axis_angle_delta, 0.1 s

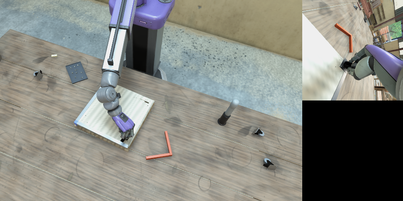R 761 262 93, 35 -3 -94, 9 100 0, 11, tips 15 37 121, 23 62 123, 6 62 123, -8 29 64, -17 31 57. Base. Camera 1148 484 1107, -51 -14 -85, -35 93 5

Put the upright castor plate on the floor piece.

position: 0.0 0.1 -0.6; rotation: 0.35 0.24 0.90 1.1; gripper: 0.0; thumb: 0.1 1.5 -0.6; index: -0.1 -0.8 -0.2; middle: 0.0 -0.8 -0.3; ring: 0.0 -0.1 -0.1; little: 0.0 0.0 0.1
